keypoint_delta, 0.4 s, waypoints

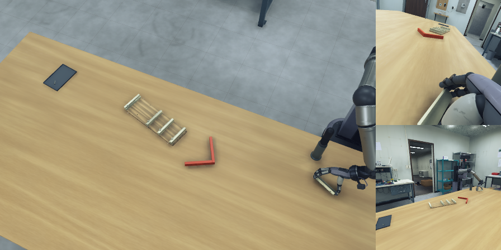R 564 1530 658, -45 82 -36, -72 -9 68, 81, tips 12 -15 100, 17 91 102, 4 94 103, -10 92 101. Base. Camera 1552, -1 85 53, 100 1 0

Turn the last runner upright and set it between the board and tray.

R533525509426451481460446498t499502500i500500500m500496501r501499501 B500500500
